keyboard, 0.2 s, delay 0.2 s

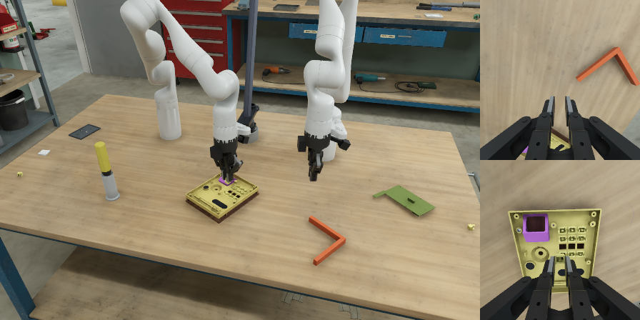R -49 719 998, 1 100 -2, 72 -2 -70, 15. L 217 660 922, 1 100 -1, -1 -1 -100, 16. Camera 812, -1 55 83, 100 1 0

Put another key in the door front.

R> f5 s1 x15
